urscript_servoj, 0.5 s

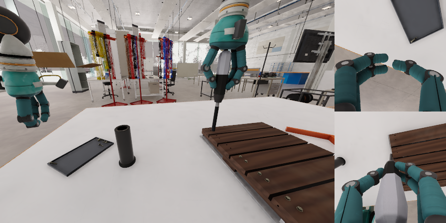R joints 114 66 -85 100 -76 84 -32, 510 -180 220, 2 1 -100, 0 -100 -1, 19, tips 0 -18 144, 12 17 146, -12 18 146. L joints 110 77 -105 98 -85 69 -108, 520 343 110, 4 11 -99, -87 -49 -9, 7, tips 0 12 129, 12 -11 131, -12 -11 130. Torso joints 438. Base. Head -4 20. Camera 202 -8 255, 94 -7 -35, -8 -100 0
servoj([1.9907, 1.1515, -1.4756, 1.7494, -1.3307, 1.4625, -0.5587]) # right
rq_move(218) # right
set_thumb([0.000, -0.018, 0.144]) # right
set_index([0.012, 0.017, 0.146]) # right
set_middle([-0.012, 0.018, 0.146]) # right
servoj([1.9242, 1.3431, -1.8285, 1.7117, -1.4786, 1.2009, -1.8911]) # left
rq_move(242) # left
set_thumb([0.000, 0.012, 0.129]) # left
set_index([0.012, -0.011, 0.131]) # left
set_middle([-0.012, -0.011, 0.130]) # left
set_torso([0.438])
set_base([0.000, 0.000, 0.0000])
set_head([-0.0757, 0.3485])

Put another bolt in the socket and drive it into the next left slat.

servoj([1.9915, 1.1511, -1.4751, 1.7478, -1.3294, 1.4639, -0.5600]) # right
rq_move(248) # right
set_thumb([0.000, 0.008, 0.131]) # right
set_index([0.012, -0.006, 0.136]) # right
set_middle([-0.012, -0.004, 0.137]) # right
servoj([1.9231, 1.3413, -1.8286, 1.7085, -1.4772, 1.2015, -1.8927]) # left
set_index([0.012, -0.012, 0.131]) # left
set_middle([-0.012, -0.011, 0.131]) # left
set_base([0.005, -0.001, 0.0120])
set_head([-0.0739, 0.3485])
